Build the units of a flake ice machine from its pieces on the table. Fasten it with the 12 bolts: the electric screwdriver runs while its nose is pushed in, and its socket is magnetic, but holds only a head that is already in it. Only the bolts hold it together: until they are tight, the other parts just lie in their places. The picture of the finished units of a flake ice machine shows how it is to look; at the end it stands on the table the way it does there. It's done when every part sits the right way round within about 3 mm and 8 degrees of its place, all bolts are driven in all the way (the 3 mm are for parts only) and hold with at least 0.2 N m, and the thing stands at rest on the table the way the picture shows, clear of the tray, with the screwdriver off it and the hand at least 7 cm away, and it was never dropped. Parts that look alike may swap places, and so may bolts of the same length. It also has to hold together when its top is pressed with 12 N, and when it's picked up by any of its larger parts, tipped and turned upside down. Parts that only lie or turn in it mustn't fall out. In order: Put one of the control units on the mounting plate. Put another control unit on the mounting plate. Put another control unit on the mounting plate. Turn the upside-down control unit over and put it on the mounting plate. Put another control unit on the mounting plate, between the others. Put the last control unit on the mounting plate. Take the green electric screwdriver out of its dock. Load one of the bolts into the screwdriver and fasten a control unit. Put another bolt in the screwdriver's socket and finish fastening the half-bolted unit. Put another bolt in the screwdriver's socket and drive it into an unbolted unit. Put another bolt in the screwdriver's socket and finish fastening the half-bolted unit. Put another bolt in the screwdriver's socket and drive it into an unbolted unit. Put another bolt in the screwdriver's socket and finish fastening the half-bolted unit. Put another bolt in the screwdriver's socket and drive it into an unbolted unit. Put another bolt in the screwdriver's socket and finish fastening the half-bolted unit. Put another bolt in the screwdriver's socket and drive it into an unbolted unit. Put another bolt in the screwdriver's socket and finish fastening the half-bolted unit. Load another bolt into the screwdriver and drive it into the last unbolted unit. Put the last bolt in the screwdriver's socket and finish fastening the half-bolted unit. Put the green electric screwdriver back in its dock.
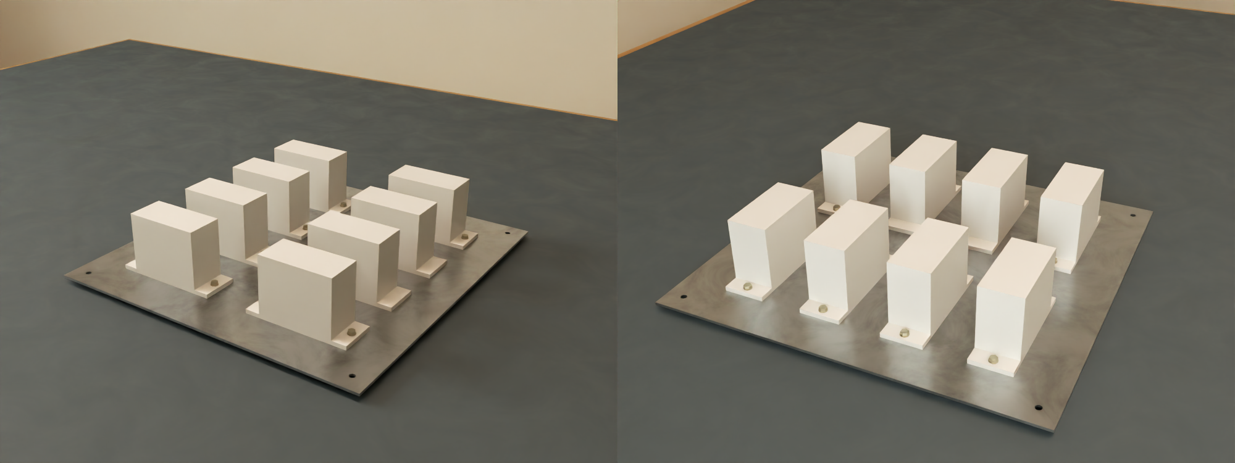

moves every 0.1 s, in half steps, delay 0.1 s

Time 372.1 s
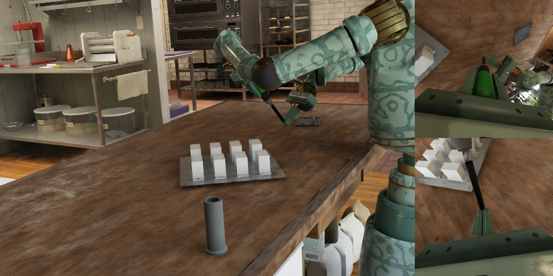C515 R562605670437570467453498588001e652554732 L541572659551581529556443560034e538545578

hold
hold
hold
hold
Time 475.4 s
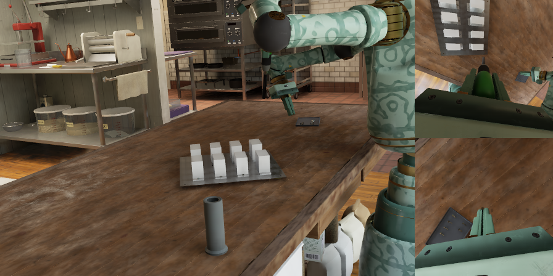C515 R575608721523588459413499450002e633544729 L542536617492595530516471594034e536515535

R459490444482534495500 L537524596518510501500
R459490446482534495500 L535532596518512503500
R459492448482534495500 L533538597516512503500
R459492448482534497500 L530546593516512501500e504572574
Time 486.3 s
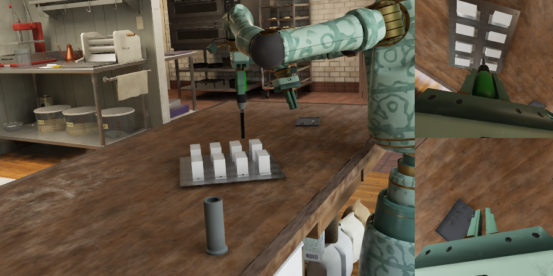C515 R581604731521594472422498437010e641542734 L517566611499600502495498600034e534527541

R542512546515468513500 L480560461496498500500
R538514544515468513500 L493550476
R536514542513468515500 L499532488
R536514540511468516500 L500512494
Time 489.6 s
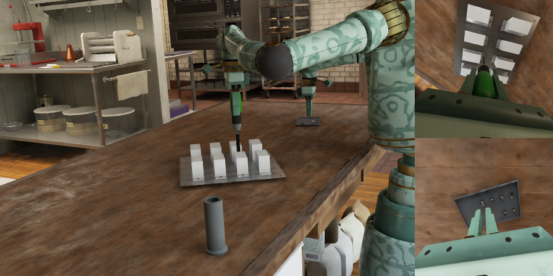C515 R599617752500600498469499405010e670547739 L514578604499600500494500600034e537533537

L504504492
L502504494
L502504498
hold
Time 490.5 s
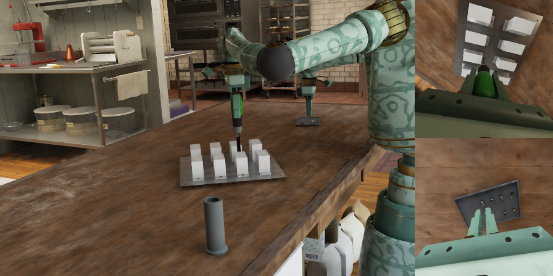C515 R599617752500600498469499405010e670547739 L515580603499600500494500600034e538533535

hold
hold
L502500500
hold
L500500498
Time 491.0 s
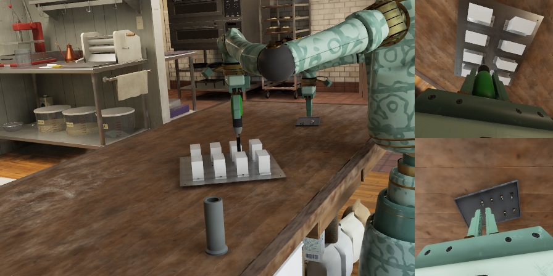C515 R599617753500600498469499405010e670547739 L515580603498600500494500600034e538534535

L500502498
hold
L502502500
hold
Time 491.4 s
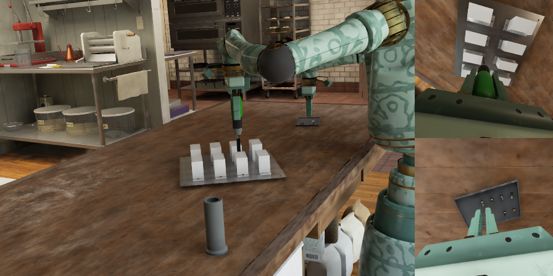C515 R599617753500600498469499405010e670547739 L515581603499600500494500600034e538534535

L502502500
L502502498
L502502498
L500498500
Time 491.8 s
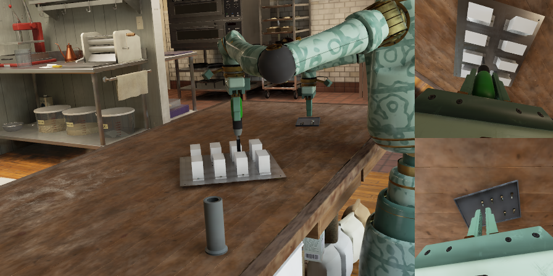C515 R599617753500600498469499405010e670547739 L515582603498600500494500600034e538535535

hold
hold
hold
hold
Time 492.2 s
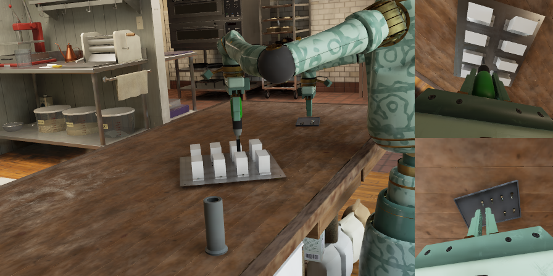C515 R599617753500600498469498405010e670547739 L515582603499600500494500600034e538534535

hold
hold
hold
hold
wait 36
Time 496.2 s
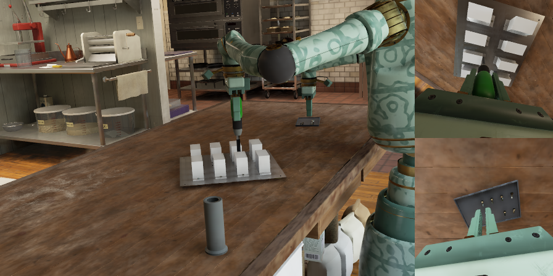C515 R599617753500600498469499405010e670547739 L515582603498600500494500600034e538534535

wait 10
L502502498
L502506498
L502508498
hold
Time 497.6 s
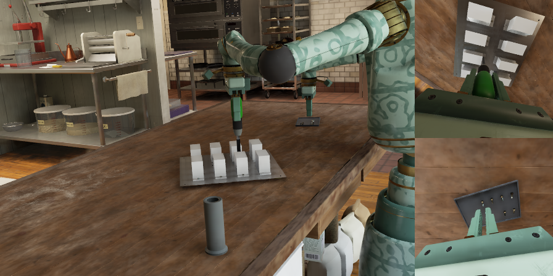C515 R599617753500600498469499405010e670547739 L515582603498600500494500600034e538535535

L500506500
hold
L500506498
hold
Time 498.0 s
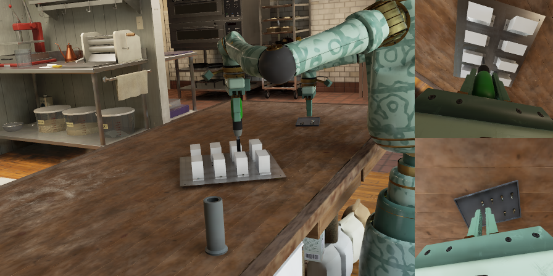C515 R599617752500600498469498405010e670547739 L515582603498600500494500600034e538535535

L500506498
hold
hold
hold
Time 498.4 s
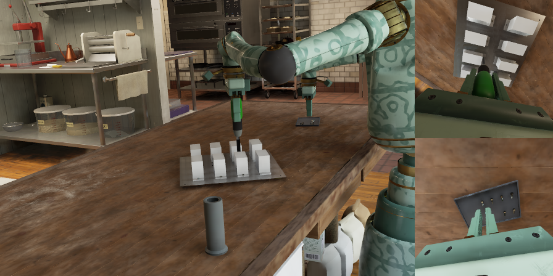C515 R599617752500600498469498405010e670547739 L515582603498600500494500600034e538535535

L500508498
hold
hold
L502506500
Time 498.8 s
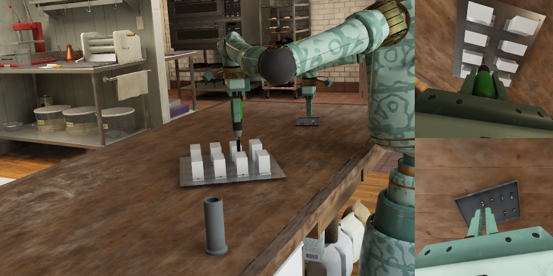C515 R599617752500600498469498405010e670547739 L515583603498600500494500600034e538535535

L502508500
hold
R502504498
R502508498
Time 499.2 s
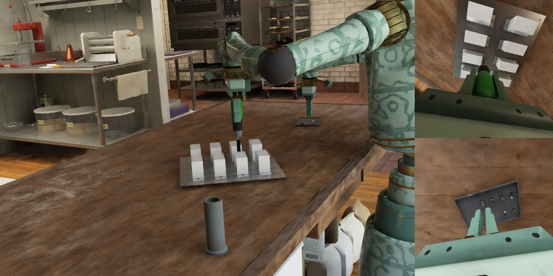C515 R599617753500600498469498405010e670547739 L515583603498600500494500600034e538535535

R504510498 L502508498
R504510498
R504510500
R502510500
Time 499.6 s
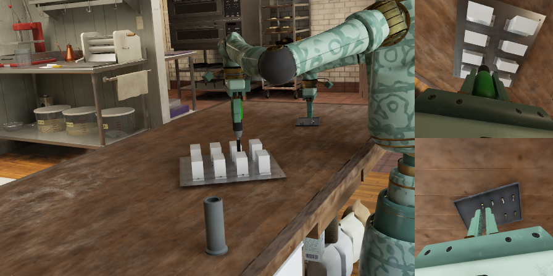C515 R600619752500600498469498405010e670548738 L515583603498600500494500600034e538535535

R500510500 L500508500
R500510500
R500508500
R500506498 L502508498
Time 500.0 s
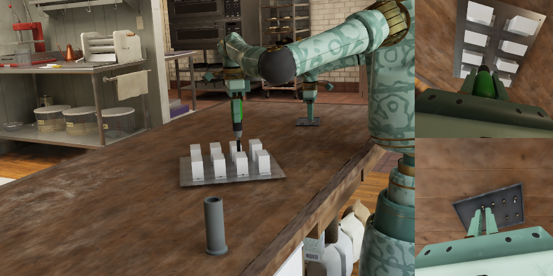C515 R600621752500600498469498405010e670549738 L515583603498600500494500600034e538535535

R500504498
R500504498
R500504500
R502504500 L500508498
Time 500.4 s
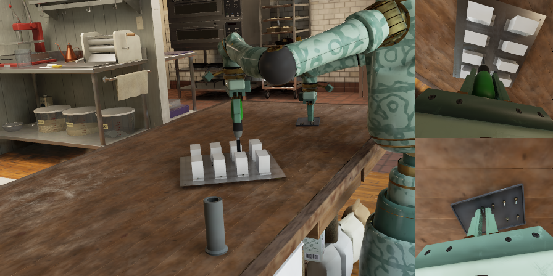C515 R600622752500600498469498405010e670550738 L515583603498600500494500600034e538535535

R500500500
hold
hold
hold
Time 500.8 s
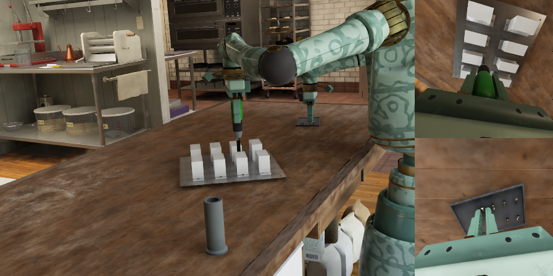C515 R600622752500600498469498405010e670550738 L515583603498600500494500600034e538535535

hold
hold
R500500500500500500503
R500500500500500500503 L502508500
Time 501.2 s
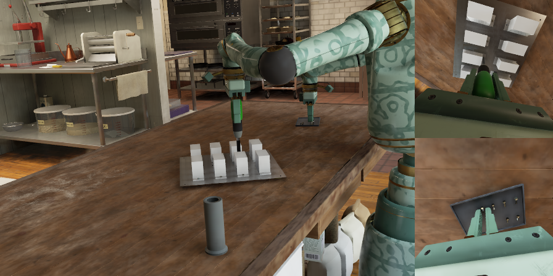C515 R600622752500600498469498405010e670550738 L515583603498600500494500600034e538535535

R500500500500500500494
hold
L500508498
hold
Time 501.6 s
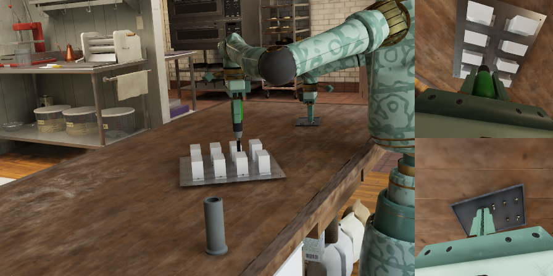C515 R600622752500600498469498405003e670550738 L515584603498600500494500600034e538535535

hold
R502500500 L502508498
R502498500
R504498500
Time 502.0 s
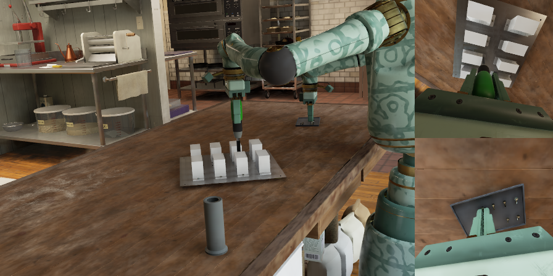C515 R600622752500600498469498405003e670550738 L515584603498600500493500600034e538536535

R504500498
L500510500
R500498498500500500495
hold
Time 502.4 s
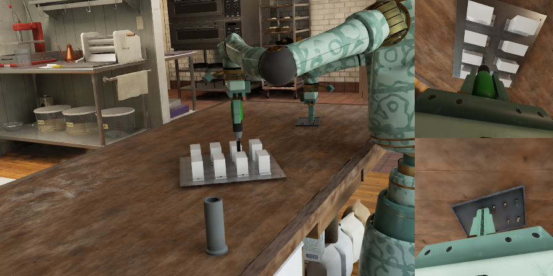C515 R601622752500600498469498405003e671549738 L515584603498600500494500600034e538536535

R500500500 L502508498
R500500500
hold
hold
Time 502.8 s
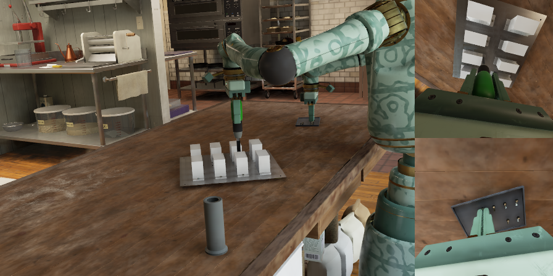C515 R601622752500600498469498405002e671549738 L515584603498600500494500600034e538536535

hold
hold
hold
hold
